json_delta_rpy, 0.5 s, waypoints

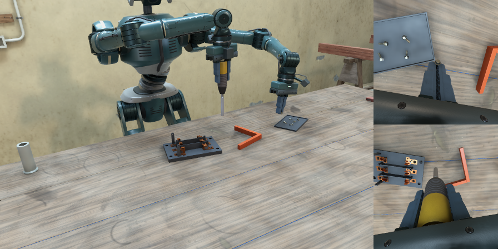R 457 119 250, -1 0 -100, -18 98 0, 35. L 485 379 75, 3 -18 -98, 7 -98 18, 3. Base. Camera 1364 -434 529, -84 37 -40, 43 90 -6

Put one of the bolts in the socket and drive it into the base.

{"right": {"position": {"x": -0.2, "y": 0.0, "z": 1.3}, "grip": 0.18}, "left": {"position": {"x": -16.1, "y": -73.0, "z": 2.1}, "rotation": {"roll": -17.1, "pitch": -19.2, "yaw": -25.1}, "grip": 0.00}, "base": {"forward": 0.1, "left": 0.0, "turn_left": 0.0}}
